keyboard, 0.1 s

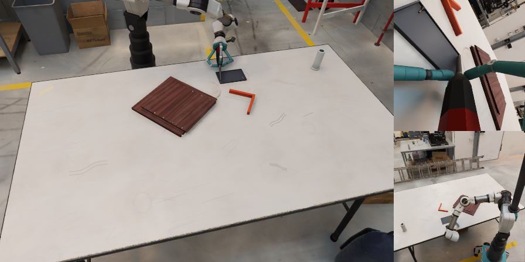R 133 994 1309, -3 29 -96, -87 -48 -12, 18, tips 0 -15 166, 13 7 166, -14 8 166. Base. Camera 1783, 1 76 66, 100 -1 0

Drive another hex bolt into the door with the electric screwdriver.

> s1 x15
